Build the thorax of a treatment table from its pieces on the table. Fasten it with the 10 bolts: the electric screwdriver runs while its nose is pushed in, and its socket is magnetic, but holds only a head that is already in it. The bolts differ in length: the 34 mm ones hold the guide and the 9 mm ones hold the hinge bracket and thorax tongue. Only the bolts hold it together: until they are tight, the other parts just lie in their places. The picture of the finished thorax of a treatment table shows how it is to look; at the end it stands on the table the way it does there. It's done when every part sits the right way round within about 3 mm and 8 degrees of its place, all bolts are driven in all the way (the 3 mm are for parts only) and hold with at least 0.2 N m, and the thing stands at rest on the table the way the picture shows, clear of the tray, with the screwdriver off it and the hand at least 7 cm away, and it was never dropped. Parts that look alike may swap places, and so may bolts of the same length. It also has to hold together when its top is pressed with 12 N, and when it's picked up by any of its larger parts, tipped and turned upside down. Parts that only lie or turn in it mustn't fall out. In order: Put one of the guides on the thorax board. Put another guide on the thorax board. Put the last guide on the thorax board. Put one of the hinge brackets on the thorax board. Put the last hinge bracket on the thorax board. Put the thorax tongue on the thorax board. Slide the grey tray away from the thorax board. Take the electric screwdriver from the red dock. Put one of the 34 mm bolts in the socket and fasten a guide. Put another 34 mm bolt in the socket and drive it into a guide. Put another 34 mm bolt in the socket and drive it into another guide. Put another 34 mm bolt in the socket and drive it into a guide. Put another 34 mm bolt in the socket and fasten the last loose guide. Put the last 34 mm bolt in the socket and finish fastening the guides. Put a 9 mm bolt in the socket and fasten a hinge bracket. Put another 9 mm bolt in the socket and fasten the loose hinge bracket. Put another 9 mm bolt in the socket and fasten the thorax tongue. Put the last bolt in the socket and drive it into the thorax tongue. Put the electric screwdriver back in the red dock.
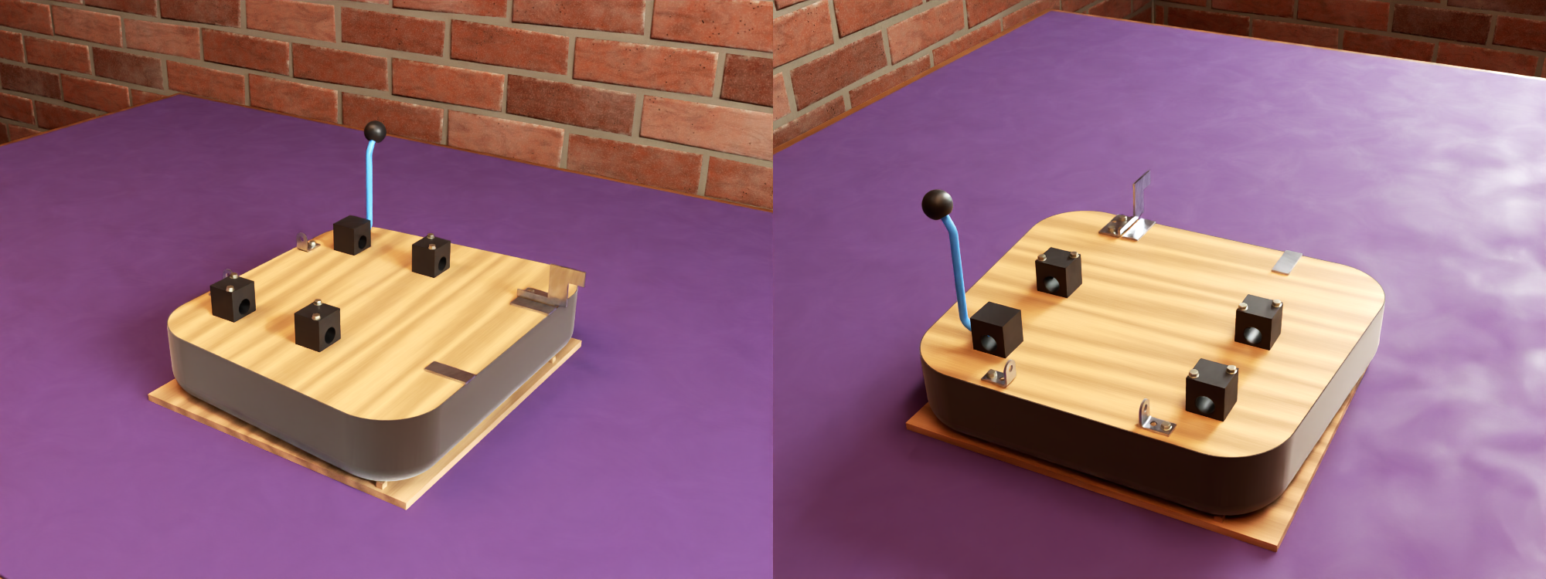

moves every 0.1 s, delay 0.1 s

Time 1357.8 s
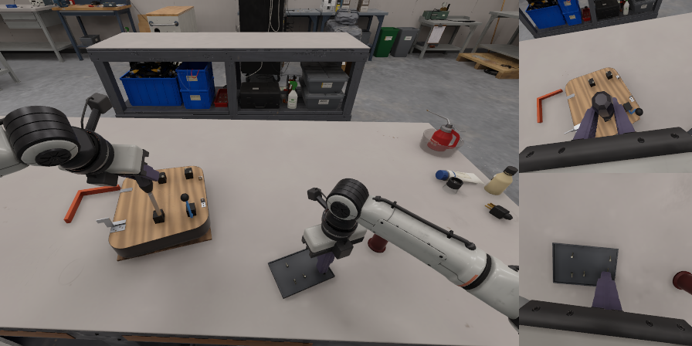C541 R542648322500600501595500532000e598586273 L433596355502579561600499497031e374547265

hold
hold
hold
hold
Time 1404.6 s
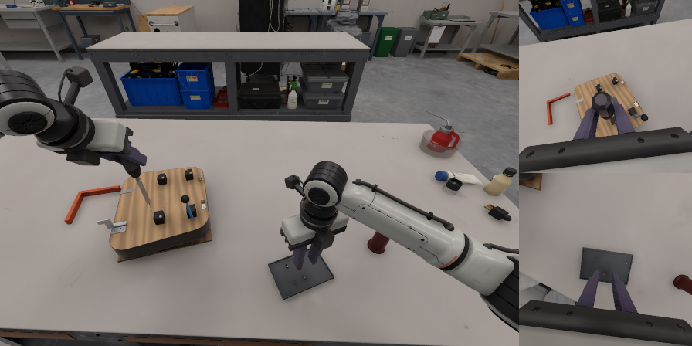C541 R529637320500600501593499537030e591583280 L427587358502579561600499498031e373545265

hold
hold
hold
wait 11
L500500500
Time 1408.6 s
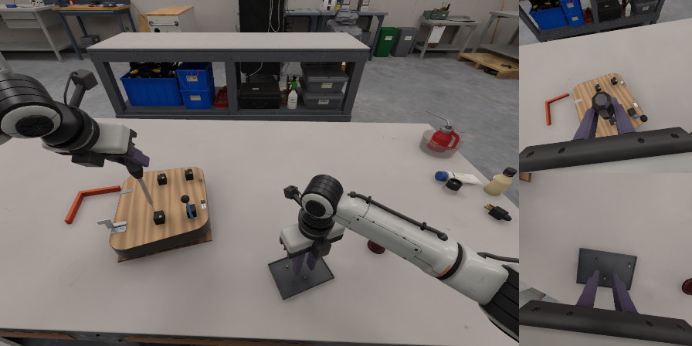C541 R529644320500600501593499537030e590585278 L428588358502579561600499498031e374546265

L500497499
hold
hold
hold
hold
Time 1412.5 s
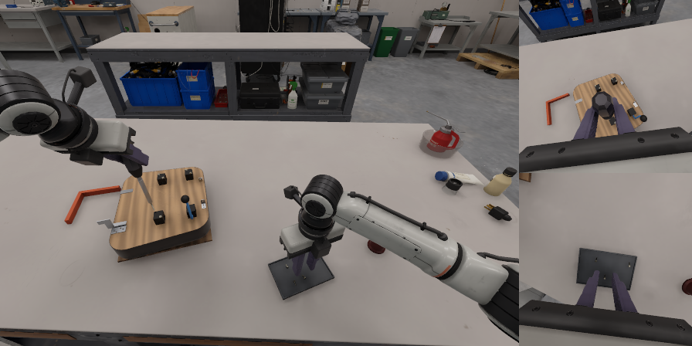C541 R529644320500600501593499537030e590585278 L428587358502579561600499498031e374546265

L500503499
L500503500
L500502500
L500502501
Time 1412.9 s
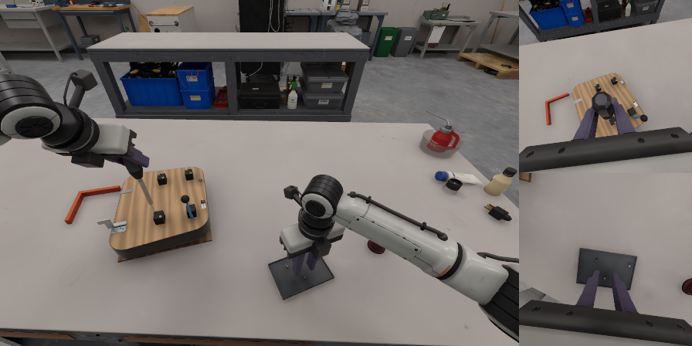C541 R529644320500600501593499537030e590585278 L428589358502579561600499498031e374546265

L500502501
L500502500
L501501500
L500501499
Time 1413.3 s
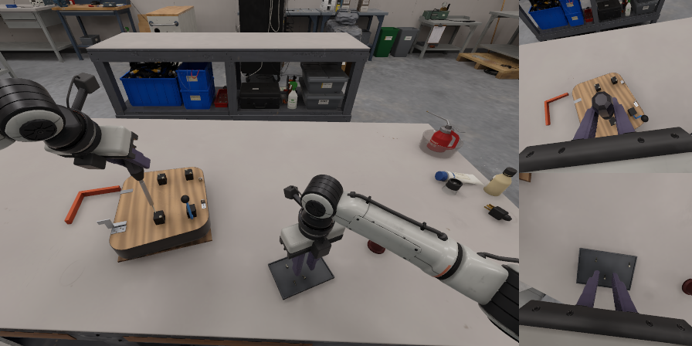C541 R529644320500600501593499537030e590585278 L428590358502579561600499498031e374547265

L500502499
L500502499
L500501499
hold
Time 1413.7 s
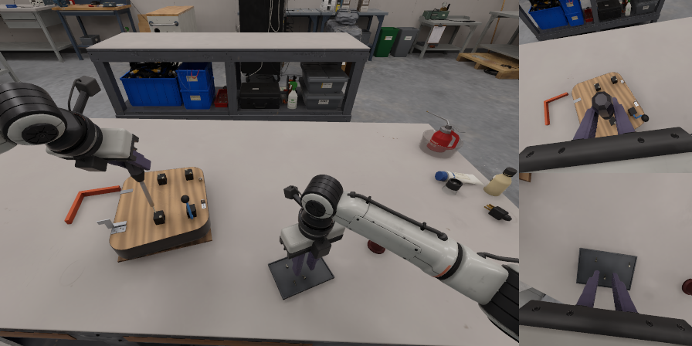C541 R529644320500600501593499537030e590585278 L428591358502579561600499498031e374547265

L500500500
hold
hold
hold
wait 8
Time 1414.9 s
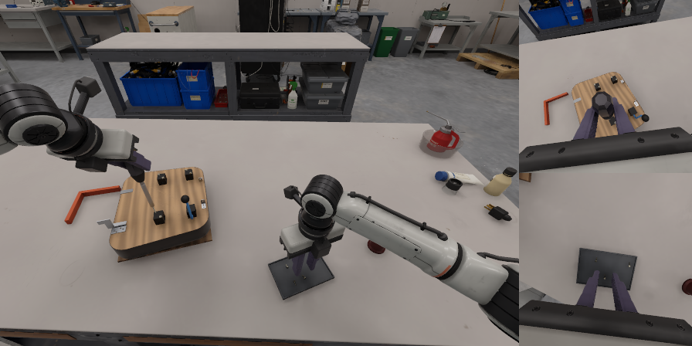C541 R529644320500600501593499537030e590585278 L428591358502579561600499498031e374547265

hold
hold
hold
hold
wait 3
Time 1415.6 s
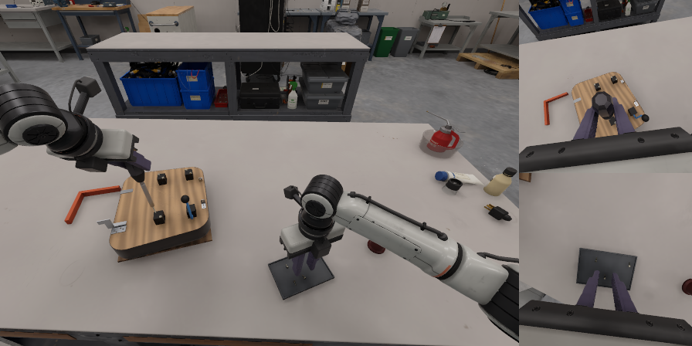C541 R529644320500600501593499537030e590585278 L428591358502579561600499498031e374547265

hold
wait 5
R500500500500500500480
R500500500500499500500 L500503499
R500501501 L500508499
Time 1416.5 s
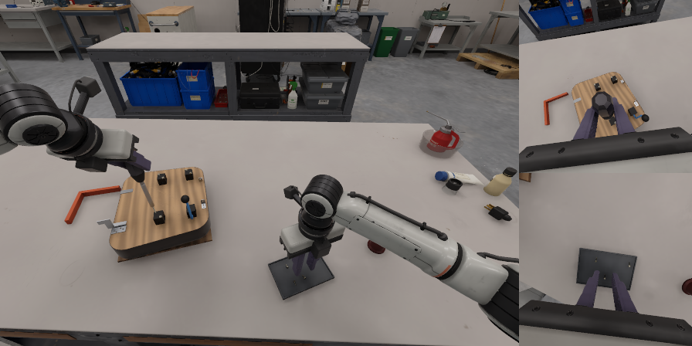C541 R529644320500600501593499537026e590585278 L428592358502579561600499498031e374547265

R500503500500497500500 L500510500
R500505499500495500500 L500508500500501500500
R500507499500494500500 L500506500
R499508500500495500500 L500506499
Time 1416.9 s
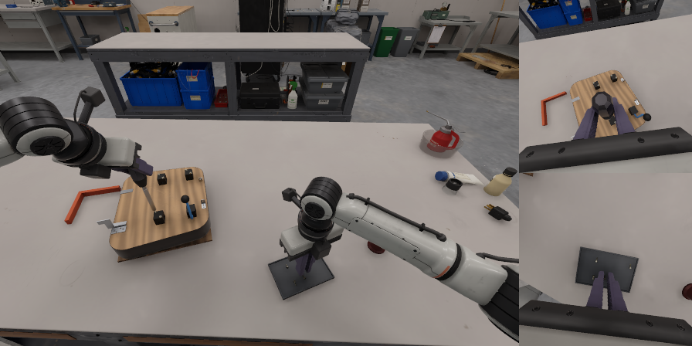C541 R529646320500600501590499543009e590585278 L428596358502579561600499497031e374549264

R499507500500496500500 L500505499
R500506500500497500500 L501506499
R500505500 L500506500
R500505500 L500505500
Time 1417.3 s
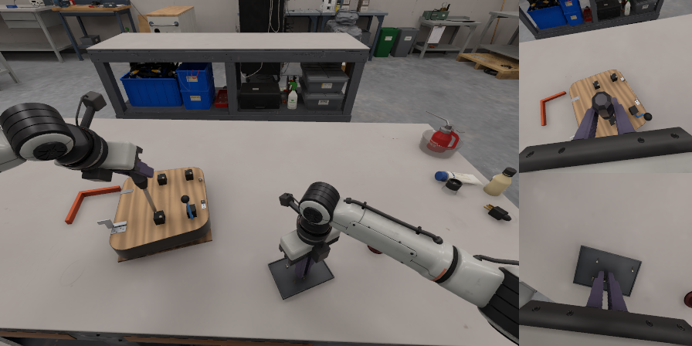C541 R529649320500600501588499547009e590586278 L428597358502579561600499497031e373549264

R500504500
R500504500 L500505500
hold
R500501500 L500506500
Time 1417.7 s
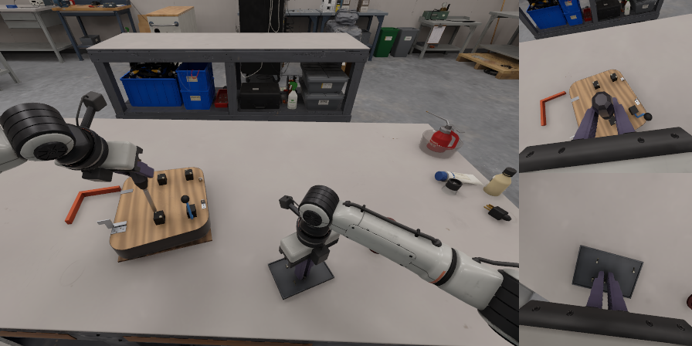C541 R529651320500600501588499547009e590587277 L428597358502579561600499497031e373549264

hold
L500506500
R500500500500500500491
hold
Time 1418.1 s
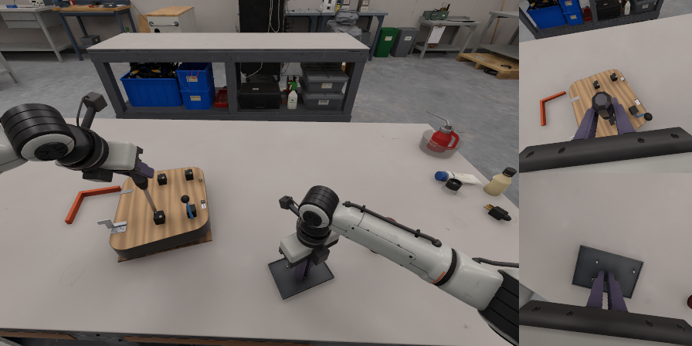C541 R529651320500600501588499547009e590587277 L428597359502579561600499497031e374549265

hold
hold
hold
hold
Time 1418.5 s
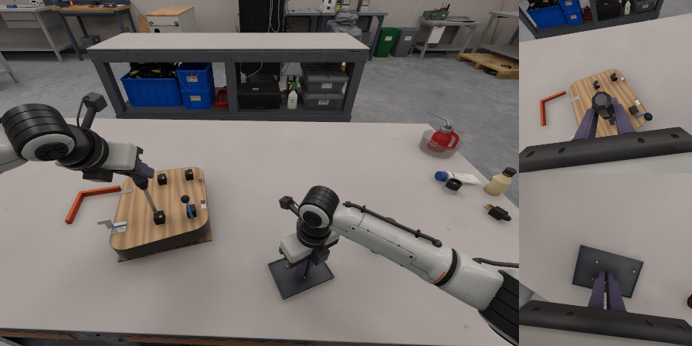C541 R529651320500600501588499547006e590587277 L428597359502579561600499497031e374549265

hold
hold
hold
hold
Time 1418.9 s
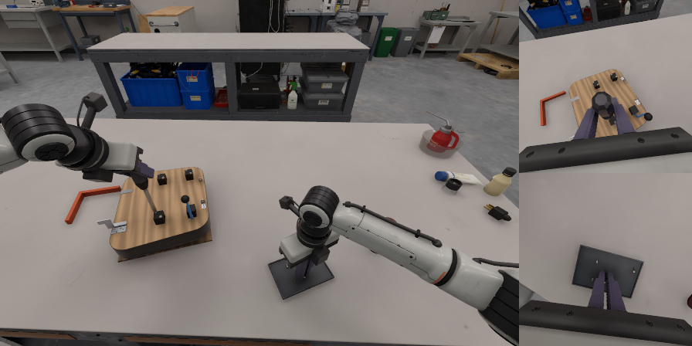C541 R529651320500600501588499547006e590587277 L428597359502579561600499497031e374549265

hold
L500506500
L500507500
hold
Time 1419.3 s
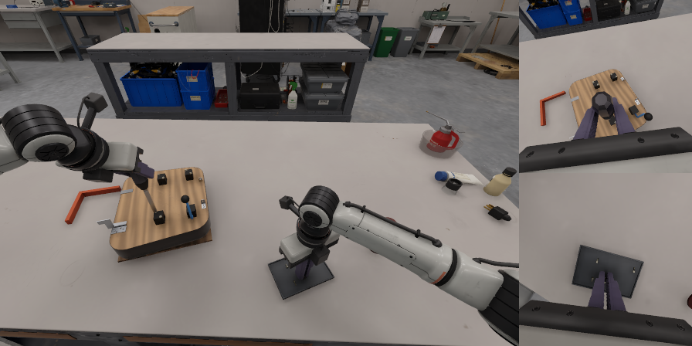C541 R529651320500600501588499547006e590587277 L428598359502579561600499497031e374549265

hold
hold
hold
hold
